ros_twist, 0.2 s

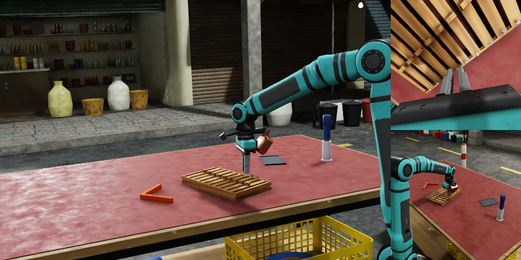R 659 135 56, 0 1 -100, 94 -35 0, 13. Base. Camera -666 1140 532, 85 -50 -19, -52 -85 -5

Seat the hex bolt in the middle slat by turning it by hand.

twist: {linear: {x: 0.009, y: 0.001, z: 0.001}, angular: {x: 0.10, y: 0.02, z: 1.96}}
gripper: {position: 0.013}
cmd_vel: {linear: {x: 0.000, y: 0.000}, angular: {z: 0.00}}
